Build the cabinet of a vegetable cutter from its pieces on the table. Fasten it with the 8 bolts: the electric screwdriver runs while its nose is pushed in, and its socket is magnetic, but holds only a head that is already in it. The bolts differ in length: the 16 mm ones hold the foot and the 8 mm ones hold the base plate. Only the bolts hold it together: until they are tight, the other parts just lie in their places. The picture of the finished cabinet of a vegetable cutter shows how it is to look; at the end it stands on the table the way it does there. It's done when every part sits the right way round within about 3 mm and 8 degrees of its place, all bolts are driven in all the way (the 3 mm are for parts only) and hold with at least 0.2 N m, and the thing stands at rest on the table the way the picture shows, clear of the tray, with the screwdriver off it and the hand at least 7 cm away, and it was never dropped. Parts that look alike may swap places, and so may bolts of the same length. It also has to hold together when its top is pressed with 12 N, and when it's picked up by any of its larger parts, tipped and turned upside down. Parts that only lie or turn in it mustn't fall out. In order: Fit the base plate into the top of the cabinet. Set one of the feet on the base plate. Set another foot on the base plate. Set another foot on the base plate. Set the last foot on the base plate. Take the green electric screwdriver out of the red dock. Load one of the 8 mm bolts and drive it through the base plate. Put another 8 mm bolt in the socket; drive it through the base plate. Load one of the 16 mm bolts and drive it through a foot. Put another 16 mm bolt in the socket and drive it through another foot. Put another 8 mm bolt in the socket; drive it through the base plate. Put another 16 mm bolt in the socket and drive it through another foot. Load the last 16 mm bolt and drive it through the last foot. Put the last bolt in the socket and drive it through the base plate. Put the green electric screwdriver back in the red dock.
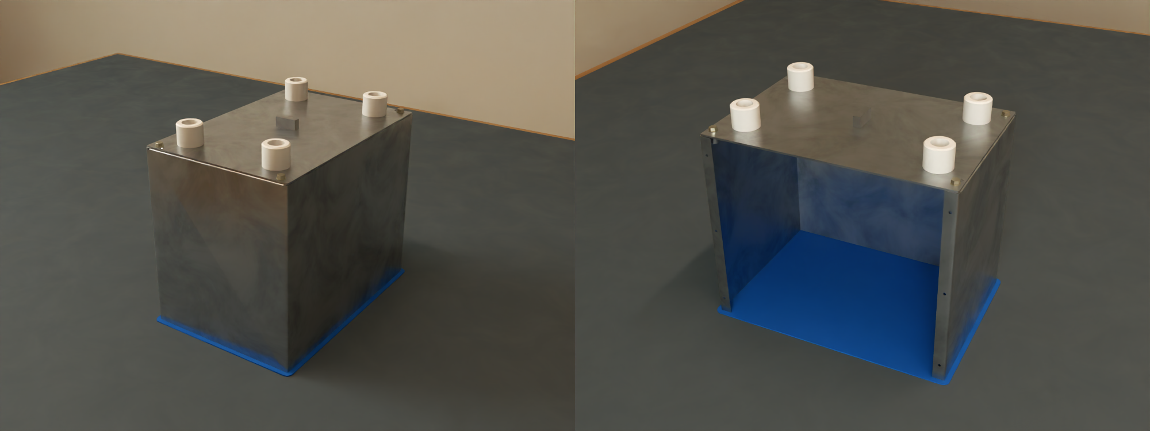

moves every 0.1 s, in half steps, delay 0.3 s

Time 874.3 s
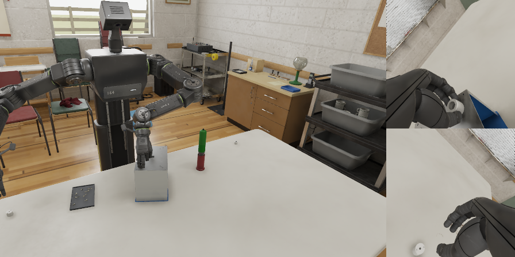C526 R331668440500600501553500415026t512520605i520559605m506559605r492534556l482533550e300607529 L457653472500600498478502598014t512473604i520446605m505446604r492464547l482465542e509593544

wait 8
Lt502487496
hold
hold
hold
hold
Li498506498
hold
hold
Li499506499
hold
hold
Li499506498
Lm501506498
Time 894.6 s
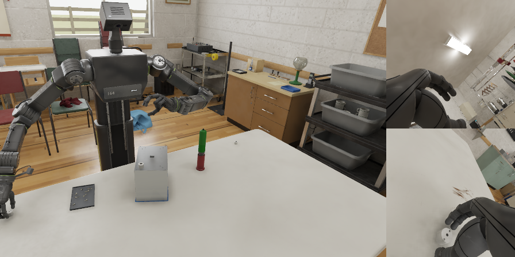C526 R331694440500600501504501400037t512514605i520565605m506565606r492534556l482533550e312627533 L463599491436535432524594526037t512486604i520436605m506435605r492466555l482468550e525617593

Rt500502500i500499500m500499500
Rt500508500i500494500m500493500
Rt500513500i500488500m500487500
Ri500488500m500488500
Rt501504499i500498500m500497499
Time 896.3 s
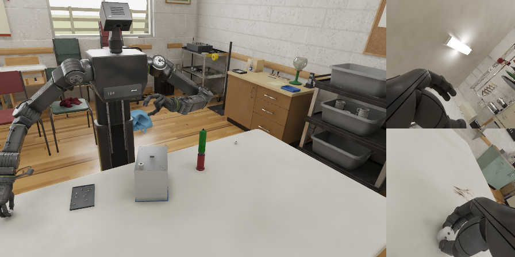C526 R331695440500600501504501400014t512526604i520554605m505553605r492534550l482533545e312628533 L463599491436535432524594526037t512486604i520436605m506435605r492466555l482468550e525617593

R510442504508494480500l500501499
R518432507514492472500r500501499
R531422511518488464500
R547416515519488460500 L500498503
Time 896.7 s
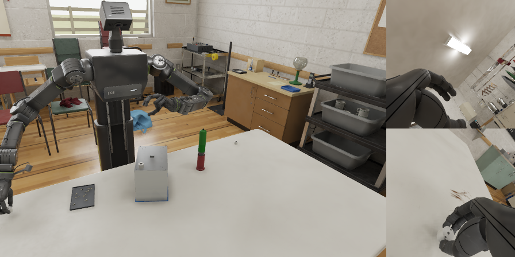C526 R332689441503600502505502400014t511527604i520554605m505553605r492534548l482534543e310625533 L463599491436535432524594526037t512486604i520436605m506435605r492466555l482468550e524617593

R562410519519486457500r500501499
R577410525519486455500
R588410527519486455500
R595412529521488456500
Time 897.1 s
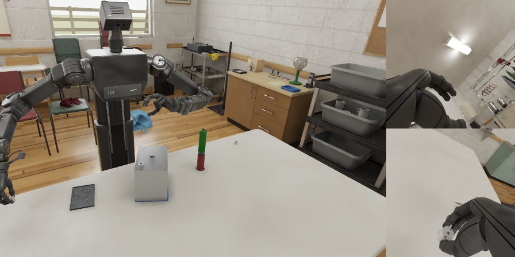C526 R336679442519598511510509401014t511527604i520554605m505553605r492535547l482535543e305617531 L462599491436535432524594526037t512486604i520436605m506435605r492466555l482468550e524617593

R601414529519488457500t503513495i498491497m500496498
R604416529519488460500
R608418530518488462500
R608420533517490463500t503513496m500497499
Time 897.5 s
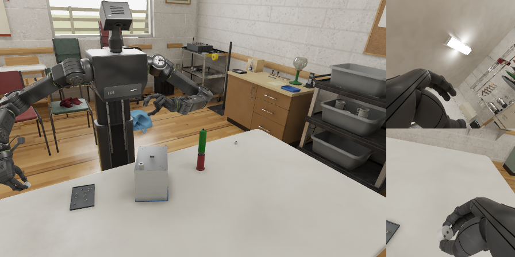C526 R350664446541588523521515403013t511527604i521555605m505551605r492536547l482535543e303614530 L462598491436535432524594526037t512486604i520436605m506435605r492466555l482468550e524617593

R609422534517490463500
R611424536517490463500i498490497
R613428536517490463500
R615428537515490465500
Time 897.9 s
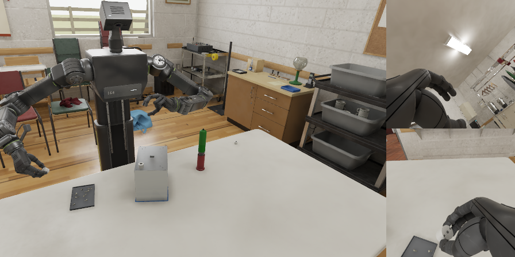C526 R370649452558573535531520407013t512527604i520555605m505551604r492536547l482535543e305615526 L462598491436535432524594526037t512486604i520436605m506435605r492466555l482468550e524617593

R615432537515490465500e521510462
R616436539515490465500
R618438537517490463500t502513496
R619438536517490463500
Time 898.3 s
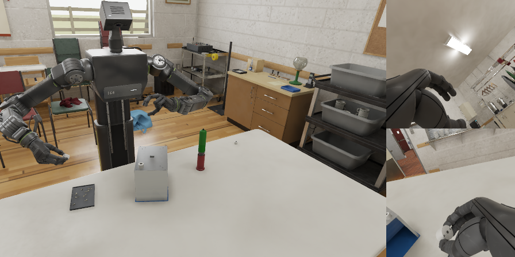C526 R389637458569557545541521411013t512527604i520555605m505551605r492536547l482535543e307617522 L462598491436535432524594526037t512486604i520436605m506435605r492466555l482468550e524617593

R618436537518490462500
R616438539517490460500
R615438540518490459500
R615442540518490459500m500498499
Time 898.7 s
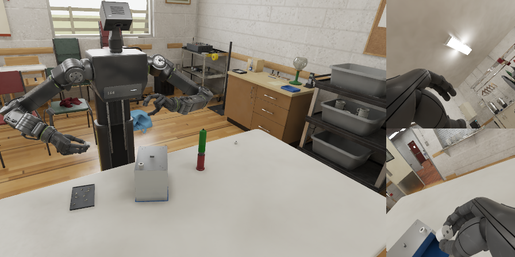C526 R406627463574541553549520415013t512527604i520555605m505551605r492536547l482535543e312619515 L462598491436535432524594526037t512486604i520436605m506435605r492466555l482468550e524617593

R611446539519488457500
R608450539519488455500
R598456537519488455500
R591460536519488455500
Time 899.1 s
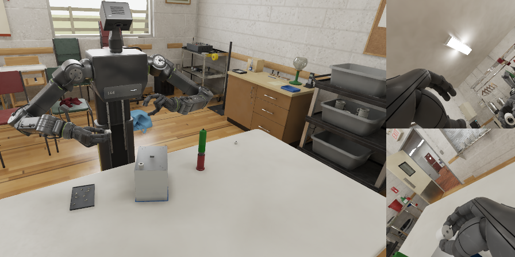C526 R425617469577518561558517420013t512527604i520555605m505551605r492536547l482535543e322627508 L463598491436535432524594526037t512486604i520436605m506435605r492466555l482468550e524617593

R578466532521488456500
R565472531519488457500
R551478528517492463500
R540484525512494473500
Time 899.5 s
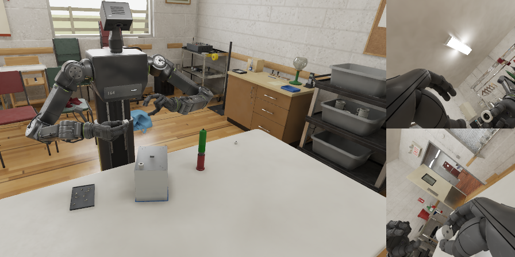C526 R443608476573489567568509427013t512528604i520555605m505551604r492536547l482535543e338637507 L463598491436535432524594526037t512486604i520436605m506435605r492466555l482468550e524617593

R527488521508496483500m500498500
R517492514504498490500
R509496508
R503496506
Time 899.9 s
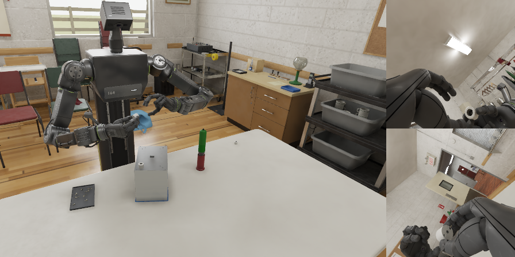C526 R452603480565469569573501432013t512528604i520555605m505551604r492536547l482535543e353645512 L463598491436535432523594526037t512486604i520436605m506435605r492466555l482468550e524617593

hold
hold
hold
R499500501
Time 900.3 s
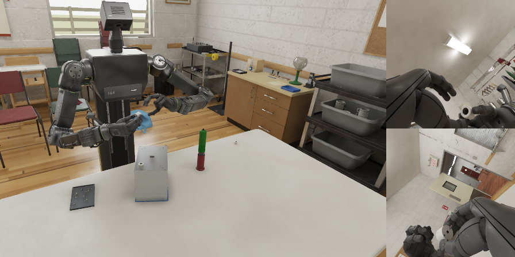C526 R454603481564466569573500432013t512528604i520555605m505551605r492536547l482535543e356647513 L463598491436535432523594526037t512486604i520436605m506435605r492466555l482468550e524617593

hold
Rt502512496
hold
hold
hold
Ri499489496
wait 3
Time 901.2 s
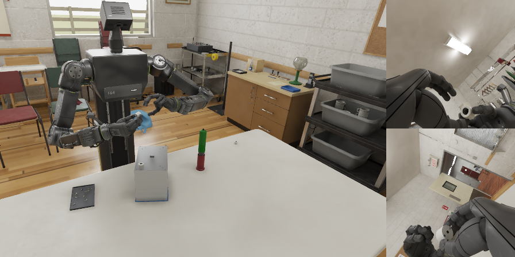C526 R454603481564466569573500432013t512528604i520555605m505551605r492536547l482535543e356647513 L463598491436535432523594526037t512486604i520436605m506435605r492466555l482468550e524617593

Ri498490497
hold
hold
hold
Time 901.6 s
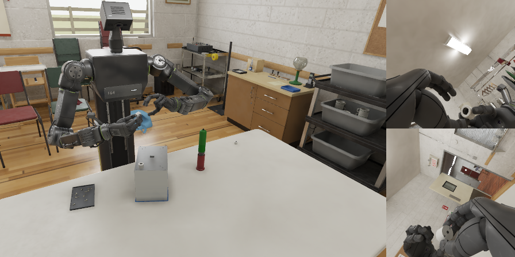C526 R454603481564466569573500432013t511527604i520555605m505551605r492536547l482535543e356647513 L463598491436535432523594526037t512486604i520436605m506435605r492466555l482468550e524617593

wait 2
L496500499499498499500
L493500496
L484502490497496500500
L479506482497494500500
L474508478497494500500
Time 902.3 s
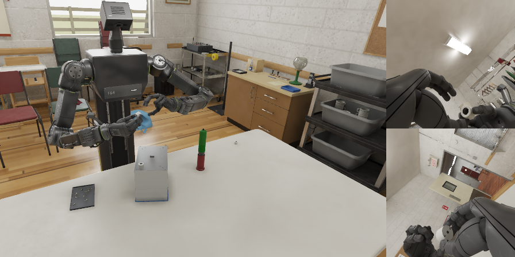C526 R454603481564466569573500432013t511527604i520555605m505551605r492536547l482535543e356647513 L463598491436535432524594526037t512486604i520436605m506435605r492466555l482468550e524617593

L471510475
L476510476499498499500
L479510479
L484506485
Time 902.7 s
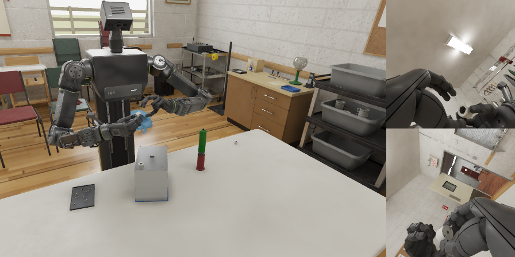C526 R454603481564466569573500432013t511527604i520555605m505551605r492536547l482535543e356647513 L460599488438534430523594525037t512486604i520436605m506435605r492466555l482468550e522620590

L489504492
Rt503513496
hold
hold
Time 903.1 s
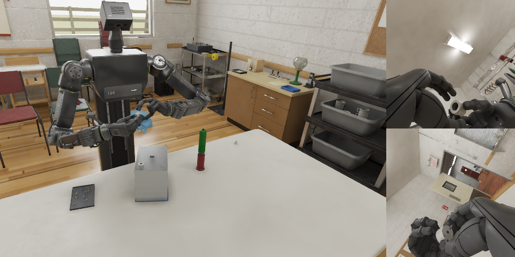C526 R454603481564466569573500432013t511527604i520555605m505551605r492536547l482535543e356647513 L457601484438534429523594524037t512486604i520436605m506435605r492466555l482468550e520622586

Ri498489496 Lt500497500i500504500m500503500
Lt500491500i500509500m500509500
Lt500489500i500512500m500511500
Ri499489497 Lt500490500i500510500m500511500
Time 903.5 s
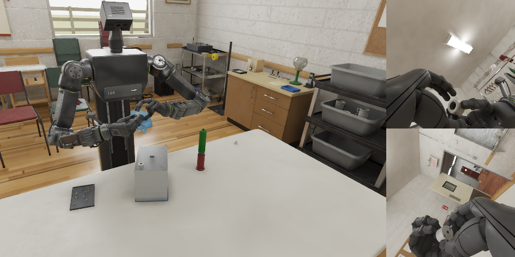C526 R454603481564466569573500432013t512528604i520555605m505551605r492536547l482535543e356647513 L456601483438534429523594524037t512486604i520436605m506435605r492466555l482468550e520622585

Lt500497500i500505500m500504500
Rt504513496 Lt500498500i499499500m500499500
Lt501498499i499503499m500502499
Lt501492497i499506498m499505498r500500498l500499499
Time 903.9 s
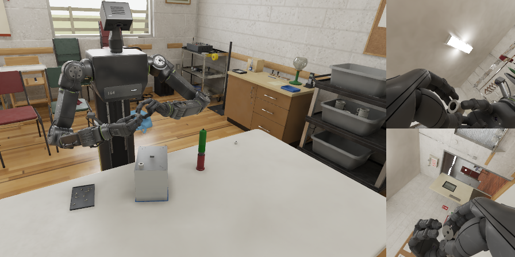C526 R454603481564466569573500432013t511527604i520555605m505551605r492536547l482535543e356647513 L456601483438534429523594524018t512476604i520446606m506445605r492466555l482468550e520622585

Lt502487496i499510497m499508497l501500498
Lr500500497
Lt501488497l501500498
Lr500500498l500500498
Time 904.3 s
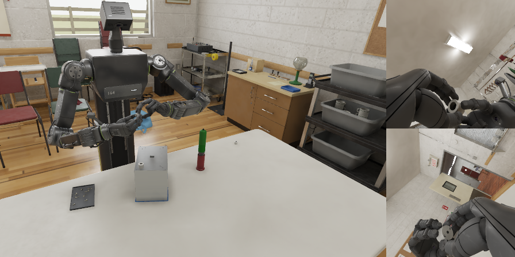C526 R454603481564466569573500432013t512527604i520555605m505551605r492536547l482535543e356647513 L456601483438534429523594524015t513474604i520446605m505446605r492466554l482467549e520622585

Lr500500498l500500498
Lr500500498l500500498
Lr500500498
Lr500500498l500499498
Lr500500498
Lr500499498
Ll500499499
Lt500489496
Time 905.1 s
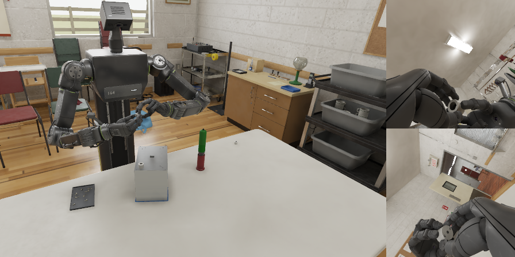C526 R454603481564466569573500432013t512527604i520555605m505551605r492536547l482535543e356647513 L456601483438534429523594524014t513474604i521447605m505446605r492466549l482467544e520622585

Lr499499499
Ll500499499
Li498509497
Lr500499499
Rt504512496
hold
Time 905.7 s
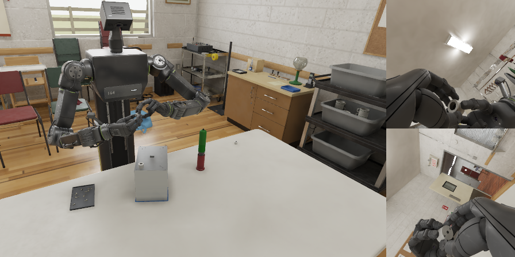C526 R454603481564466569573500432013t512527604i520555605m505551605r492536547l482535543e356647513 L456601483438534429523594524014t512474603i520447605m505446605r491464547l482465543e520622585

hold
hold
hold
Rt505512496
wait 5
Rm500499499 Lm501506498
hold
hold
hold
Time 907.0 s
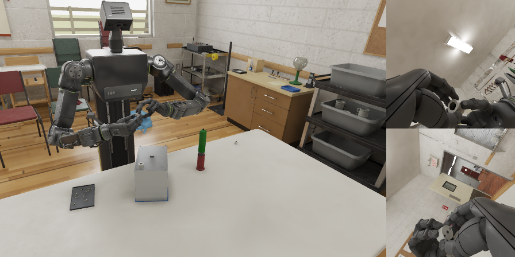C526 R454603481564466569573500432013t512527604i520555605m505551605r492536547l482535543e356647514 L456601483438534429523594524014t512474603i520447605m505446605r491464547l482465542e520622585

hold
hold
Rm500498500
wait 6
Lt501489497
hold
hold
hold
hold
hold
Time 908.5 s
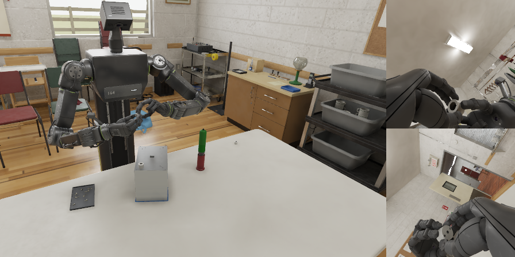C526 R454603481564466569573500432013t512527604i520555605m505551605r492536547l482535543e356647514 L456601483438534429523594524015t512474604i520447605m506446605r491464547l482465542e520622585

hold
hold
hold
hold
hold
hold
hold
hold
hold
hold
hold
hold
hold
Rm500498499
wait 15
Rt503509498i498492498m500499500
Rt501502500i499498500
Rt500499500i500501500m500501500
Rt500499500m500501500
Rt501498500i500502500m500502500
Rt501498500i500502500m500503500
Rt501494500i500506500m500508500r500500501l500500501
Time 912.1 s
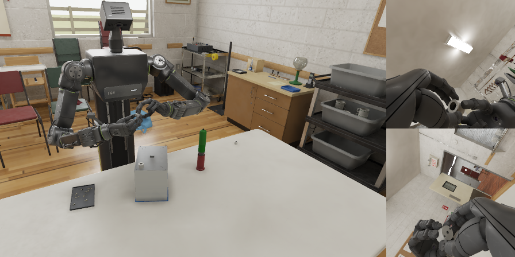C526 R454603481564466569573500432015t512526604i520556606m505552605r492536547l482535543e356647513 L456601483438534429523594524015t512474604i520447605m506446605r491464547l482465542e520622585

Rt500491500i500507500m500512499r500499503l500499503
Rt500492500i500505500m500509500r500498506l500498505
Rm500504500l500499503
hold
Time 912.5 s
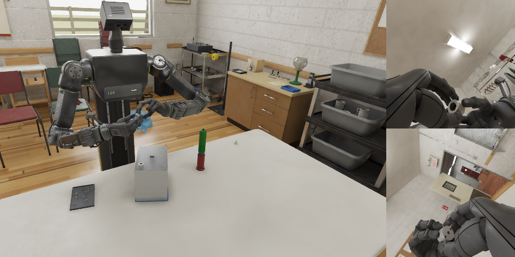C526 R454603481564466569573500432021t512523604i520559606m505556605r492536547l482535543e356647513 L456602483438534429523594524015t512475604i520447605m506447605r491464547l482465542e520622585

Rr500500503l500500503
hold
Rr500500502
Lt502488497
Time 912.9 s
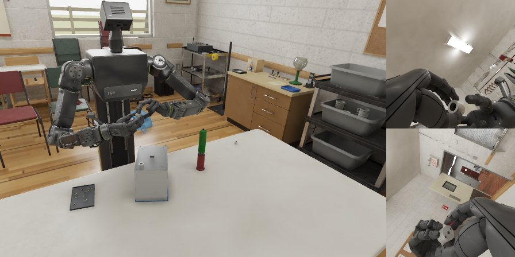C526 R454603481564466569573500432036t512516604i520564606m505564605r492534553l482534547e356647513 L456602483438534429523594524015t512475604i520448605m506447605r491464547l482465542e520622585

hold
R496500499 Lt502488496i498508498
R487504490 Lt502487496
R477510480
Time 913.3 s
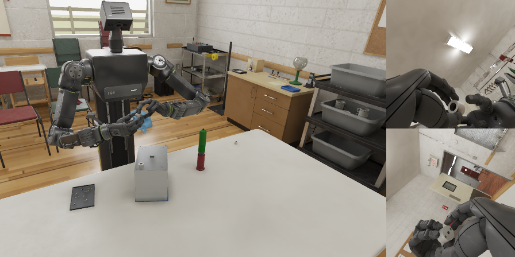C526 R454603481564466569573500432036t512515604i520564606m505564605r492534555l482533550e356647513 L456601483438534429523594524015t512475604i520448605m506447605r491464547l482465542e520622585

R467516471499498501500
R460518464494498503500 L500498503
R460516464486498509500 L504496507
R461510465478498514500 L511496511500498500500
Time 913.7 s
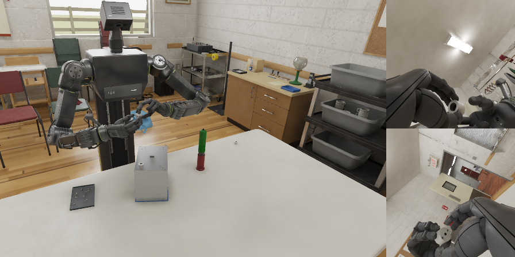C526 R452604479564466569573500432036t512515604i520564606m505564605r492534555l482533550e356647513 L456601483438534429523594524015t512475604i520448605m506447605r491464547l482465542e520622585

R464504471469496520500 L523502517503498500500
R466502475463494523500 L531510520507496499500
R463502478461494526500 L534524517514490497500
R459502476459494527500 L530532510521486496500
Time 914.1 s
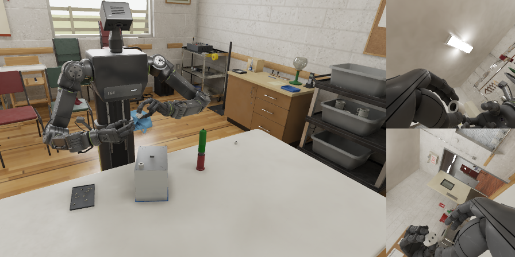C526 R445607473565475572574498433036t512515604i520564606m505564605r492534555l482533550e352645511 L457601484439534429523594525015t512475604i520448605m506447605r491464547l482465542e520622586

R455500475459494527500 L520536503530480493500
R450500474459494527500 L511534497537476491500
R447500474459494527500 L506532494540474491500
R445500474458494526500e459446465 L504530493541472490500
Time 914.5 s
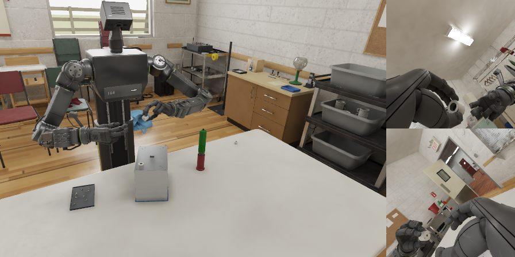C526 R439608469564501577577495436036t512515604i520564606m505564605r492534555l482533550e347638503 L463605486443541428523591534015t512475604i519448605m506447605r491464547l482465542e523619591

R442500474458492526500e447432465 L504532493541472490500e531410469
R439502474458492529500e443426467 L506536491542472488500
R438502472458494529500e437418469 L504538493542472488500
R435504472458494529500e440420478 L504540493542472488500m499506498
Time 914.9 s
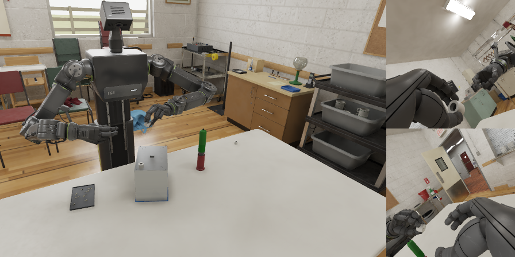C526 R431610464559528575580492440036t512515604i520564606m505564605r492534555l482533550e340630497 L464612485456559432520580556015t512475604i519448605m506447605r491464547l482465542e528609590

R436502474458494526500e440416484 L503542494542472488500i499507498
R436504477459494527500 L503544491544472490500
R438504478459494527500e453426496 L501544493544472490500
R438506478459494527500e456426499 L501546493544472490500
